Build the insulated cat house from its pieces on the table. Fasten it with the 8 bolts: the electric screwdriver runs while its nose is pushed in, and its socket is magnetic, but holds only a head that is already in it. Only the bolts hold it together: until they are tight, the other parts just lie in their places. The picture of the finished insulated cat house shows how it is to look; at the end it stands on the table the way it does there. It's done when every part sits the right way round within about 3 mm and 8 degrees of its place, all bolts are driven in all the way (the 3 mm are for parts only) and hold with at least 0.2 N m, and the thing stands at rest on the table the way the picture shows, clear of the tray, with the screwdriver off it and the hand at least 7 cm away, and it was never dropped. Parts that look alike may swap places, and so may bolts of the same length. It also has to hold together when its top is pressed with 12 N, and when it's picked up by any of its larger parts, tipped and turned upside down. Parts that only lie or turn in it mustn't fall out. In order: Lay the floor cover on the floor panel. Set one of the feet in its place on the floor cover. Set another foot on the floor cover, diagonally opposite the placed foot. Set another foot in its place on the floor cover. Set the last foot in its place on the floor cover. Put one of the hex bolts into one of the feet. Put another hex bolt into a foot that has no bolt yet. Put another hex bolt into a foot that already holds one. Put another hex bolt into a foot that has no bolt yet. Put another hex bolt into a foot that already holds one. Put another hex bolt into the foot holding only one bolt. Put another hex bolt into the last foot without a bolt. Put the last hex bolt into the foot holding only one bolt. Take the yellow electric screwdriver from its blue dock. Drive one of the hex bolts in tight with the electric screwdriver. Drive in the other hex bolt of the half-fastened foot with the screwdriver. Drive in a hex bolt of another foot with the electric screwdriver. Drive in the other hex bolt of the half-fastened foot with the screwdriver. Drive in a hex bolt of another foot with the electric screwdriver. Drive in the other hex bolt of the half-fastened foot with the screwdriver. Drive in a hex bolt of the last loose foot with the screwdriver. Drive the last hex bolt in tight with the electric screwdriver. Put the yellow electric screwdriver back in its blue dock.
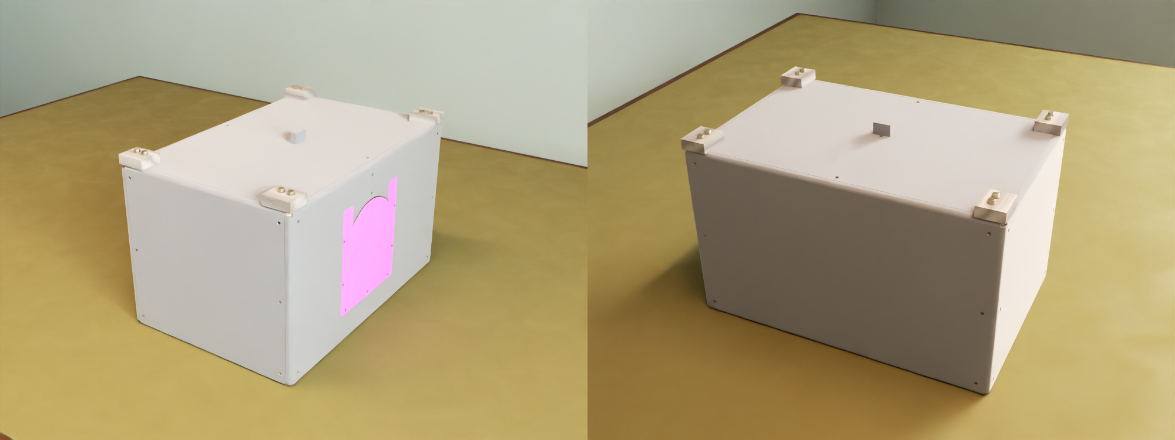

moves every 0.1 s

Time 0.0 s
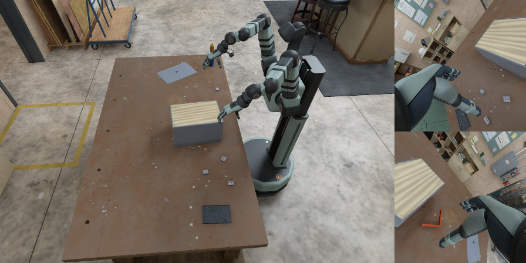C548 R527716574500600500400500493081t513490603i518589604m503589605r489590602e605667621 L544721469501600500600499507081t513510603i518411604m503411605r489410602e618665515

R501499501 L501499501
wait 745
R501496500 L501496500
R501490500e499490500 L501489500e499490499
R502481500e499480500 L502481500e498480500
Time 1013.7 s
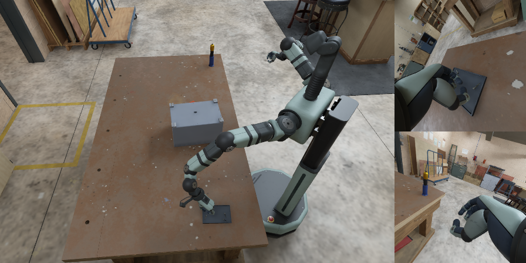C548 R634753652443581514495480598005t514526591i515552592m505536562r492534555e637682579 L516801381500600500410500544002t515471590i515449591m505464562r491466555e537711422

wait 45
L501501499
L501503498
L501508497
L500512497
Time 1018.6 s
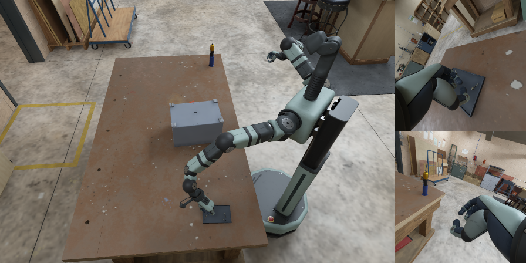C548 R634753652443581514495480598005t514526591i515552592m505536562r492534555e637682579 L516803380500600500410500544002t515471590i515449591m505464562r491466555e537713422

L500515496501499500500
L501515497
L502513497
L502509499500500501500
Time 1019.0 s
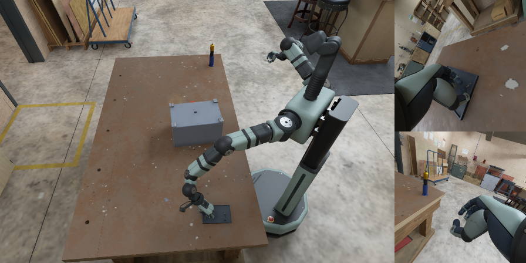C548 R634753652443581514495480598005t514526591i515552592m505536562r492534555e637682579 L515809379501600501410501543002t515471590i515449591m505464562r491466555e536719422

L501504500
hold
hold
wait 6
L501500500
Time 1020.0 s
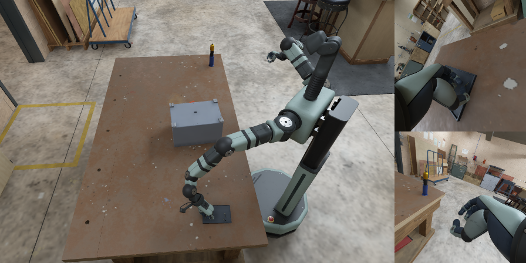C548 R634753652443581514495480598005t514526591i515552592m505536562r492534555e637682579 L515810379500600500410500543002t515471590i515449591m505464562r491466555e537720422

L502501500
L502501500
L502502500
L501502500
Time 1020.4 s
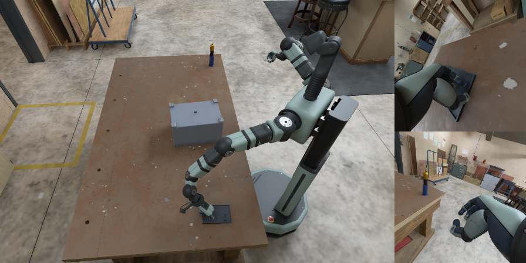C548 R634753652443581514495480598005t514526591i515552592m505536562r492534555e637682579 L516811379500600500410500543002t515471590i515449591m505464562r491466555e537720422

L501502501
L501499500
Lt500501501
hold
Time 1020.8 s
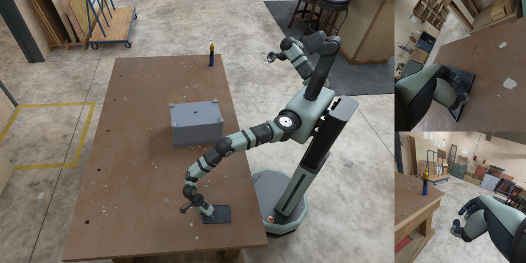C548 R635753652443581514495480598005t514526591i515552592m505536562r492534555e637682579 L515812379500600500410500543002t515471590i515449591m505464562r491466555e537721422

hold
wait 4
L502499501500501500500
L503499500500505500500
L504500499500509500500
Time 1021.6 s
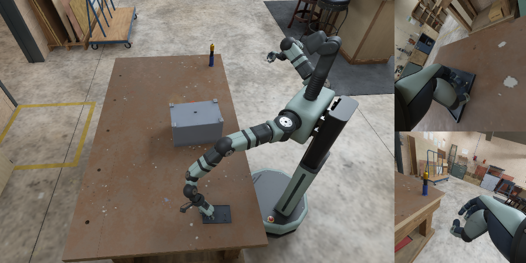C548 R634753652443581514495480598005t514526591i515552592m505536562r492534555e637682579 L516812379500600501412500547002t515472590i515449591m505464562r491466555e537719422

L504500498500511500500
L504499498500510500500t500500501
hold
Lt500499500
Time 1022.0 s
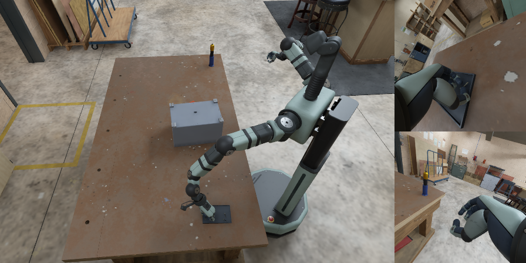C548 R634753652443581514495480598005t514526591i515552592m505536562r492534555e637682579 L517812378500600501417500556003t515472591i515449591m505464562r491466555e537716421

Lt500500499
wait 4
L501500501
L501501501
L501501500
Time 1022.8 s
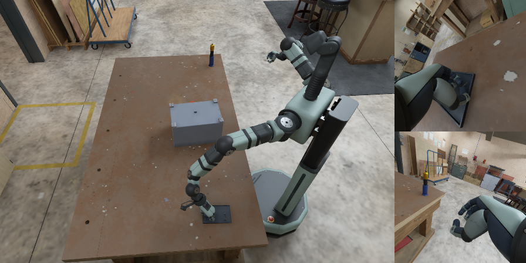C548 R634753652443581514495480598005t514526591i515552592m505536562r492534555e637682579 L517812378500600500417500556002t514472590i515450591m505464562r491466555e537717421

L501502500t500499500i500501500
Lt500496500i500504500
L501501500i500504501
Lt500496501i500504501
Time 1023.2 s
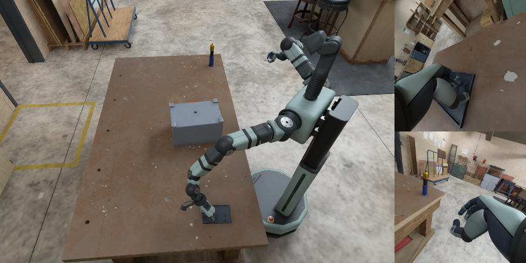C548 R635753652443581514495480598005t514526591i515552592m505536562r492534555e637682579 L517812378500600500417500556000t514469590i515452591m505464562r491466555e537717421

Lt500497501i500504501
L501502500t500497500i500504500
Lt500496500
Lt500499499i500501500
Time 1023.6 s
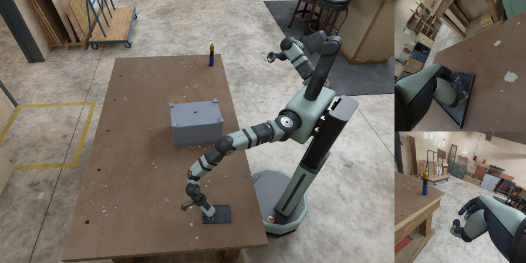C548 R635753652443581514495480598005t514526591i515552592m505536562r492534555e637682579 L517812378500600500417500556000t514466591i516455591m505464562r491466555e537717421

Lt501497498i501502499m500500498r500500498
Lm500500497
Li501503499r500500498
Li500503499m500500497r500500498
Lm500500497r500500498
Lr500500498
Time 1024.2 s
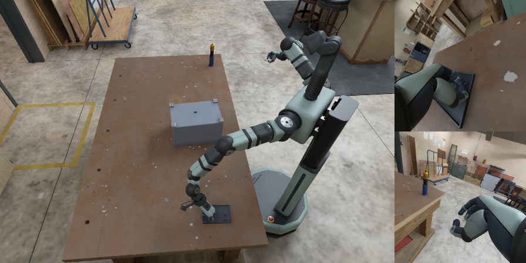C548 R635753652443581514495480598005t514526591i515552592m505536562r492534555e637682579 L517812378500600500417500556000t514466590i516456591m505464557r491466552e537717421

L501499501m500500498r500500498
L501496501t501498499i500502500m500499498r500499498
L501493500m500499499
L502490500t500499500
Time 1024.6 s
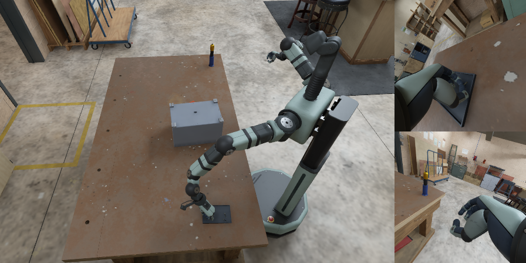C548 R634753652443581514495480598005t514526591i515552592m505536562r492534555e637682579 L517811378500600501417500556000t515466590i516456591m506463556r491465550e537716421

L502488500i500501499m500500501
L502488499r500500501
L502492499m500500502
hold
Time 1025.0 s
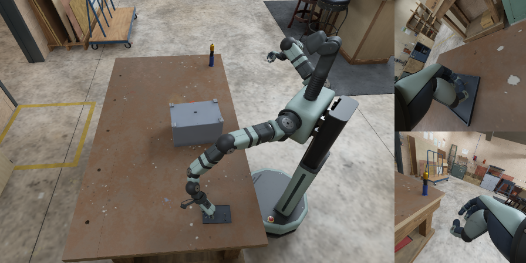C548 R634753652443581514495480598005t514526591i515552592m505536562r492534555e637682579 L517807378500600501417500556000t515466590i516456591m506463557r491465550e537712420

Lr500501501
L501499500
hold
hold
hold
hold
Lm500501501
hold
Lr500500501
hold
hold
hold
hold
hold
hold
hold
hold
hold
hold
hold
hold
Li500502499
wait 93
L502496500500502500500
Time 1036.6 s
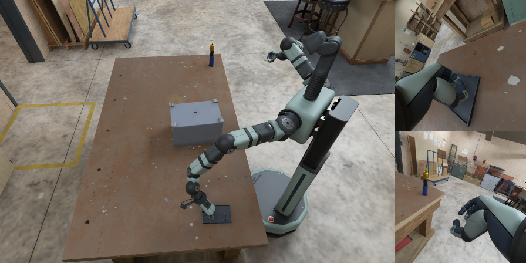C548 R634753652443581514495480598005t514526591i515552592m505536562r492534555e637682579 L517807378500600501417500556000t515466590i516456591m506464558r491466552e537712420

L504492501501504500500
L506487504502506499500e504486493
L508483506502509498500
L512479508503513497500
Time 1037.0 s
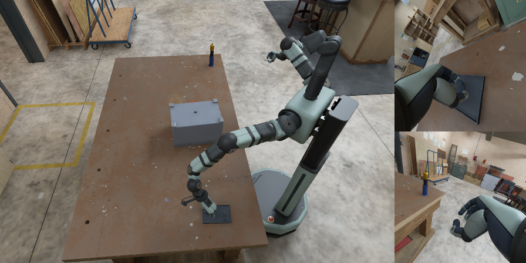C548 R634753652443581514495480598005t514526591i515552592m505536562r492534555e637681580 L519803379502600503423500563000t515466590i516456591m506464558r491466552e539707417

L517477510504516497500
L519476512504517497500
L520477513503518496500
L520478514503518496500
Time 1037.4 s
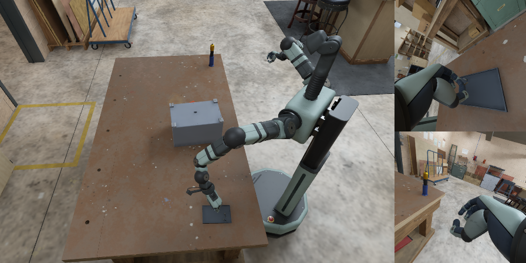C548 R635753652443581514495480598005t514526591i515552592m505536562r492534555e637682580 L526793384508599507440499580000t515466590i516456591m506464558r491466552e544693413

L521479516503517496500
L520480517502517495500
L519482516501517495500e506473520
L517483517501518495500
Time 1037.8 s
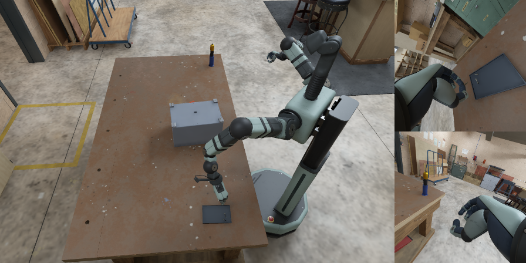C548 R635753652443581514495480598005t514526591i515552592m505536562r492534555e637682580 L534785391516598507462500593000t515466590i516456591m506464558r491466552e549680417

L515483520501517494500
L512483521501517494500
L510483520500517495500
L509483521500518495500
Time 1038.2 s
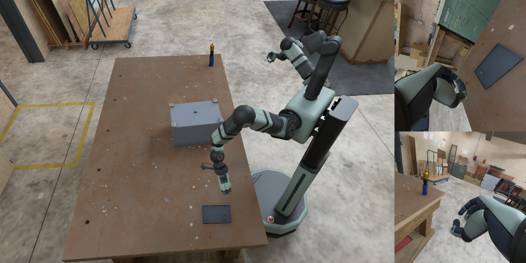C548 R634753652443581514495480598005t514526591i515552592m505536562r492534555e637682580 L539779398524597503484501599000t515466590i516456591m506464558r491466552e552672424

L509484522499518494500
L509484521498517494500
L507483520498517494500
L506484519498516495500
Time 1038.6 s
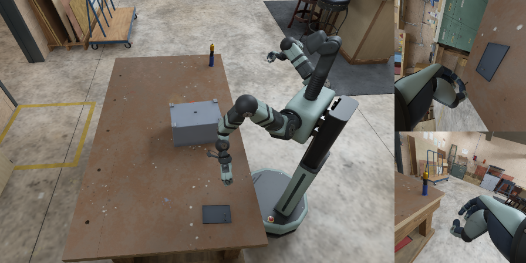C548 R635753652443581514495480598005t514526591i515552592m505536562r492534555e637682580 L543771408532594492513504599000t515466590i516456591m506464558r491466552e554665433

L505486517498514496500
L505490513498510497500
L504494509499507497500
L502497505500504498500
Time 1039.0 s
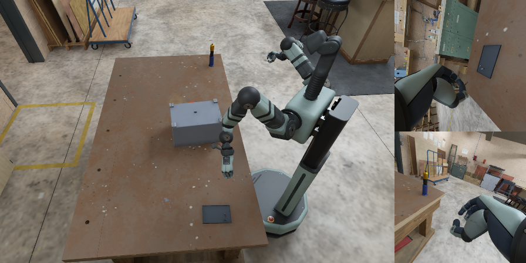C548 R635753652443581514495480598005t514526591i515552592m505536562r492534555e637682580 L544767413535593485528505596000t515466590i516456591m506464558r491466552e556662439

hold
hold
hold
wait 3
B500498500
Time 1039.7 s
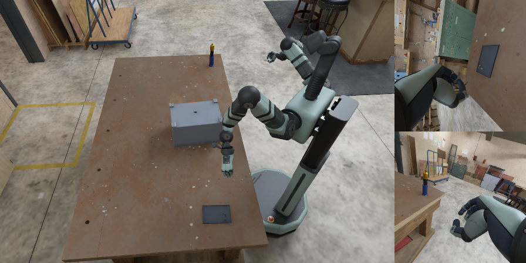C548 R635753652443581514495480598005t514526591i515552592m505536562r492534555e637682580 L545767414535592484530505595000t515466590i516456591m506464558r491466552e557662440

B501492500
B503482500
B506471500
B507462500
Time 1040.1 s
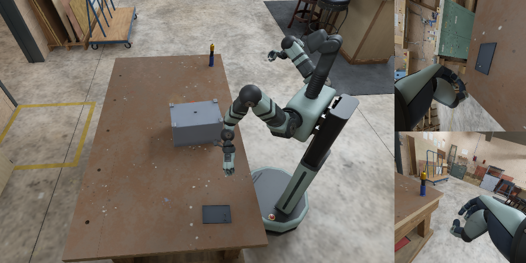C548 R637752657443581514495480598005t514526591i515552592m505536562r492534555e640682586 L548767419536592485530504595000t515466590i516456591m506464558r491466552e560662445

B509453500
B510445500
L502499500 B511440500
B512436500
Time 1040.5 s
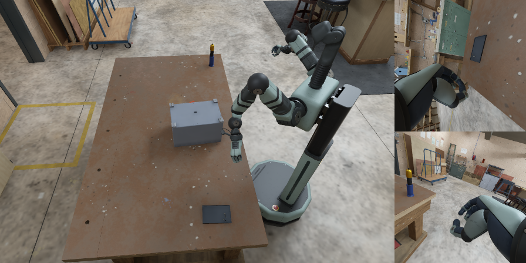C548 R649753677443581514495480598005t514526591i515552592m505536562r492534555e652682605 L559767439535592484530505595000t515466590i516456591m506464558r491466552e572662465

B512433501
B512432501
B512433500
B512435500
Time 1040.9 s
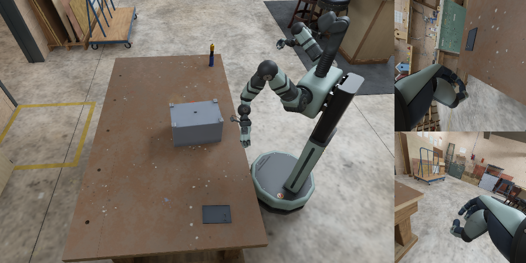C548 R664753701443581514495480598005t514526591i515552592m505536562r492534555e666682629 L574767464535592484530505595000t515466590i516456591m506464558r491466552e586662489

B512439500
B510445500
B509451500
L499501497500500500500 B507459500
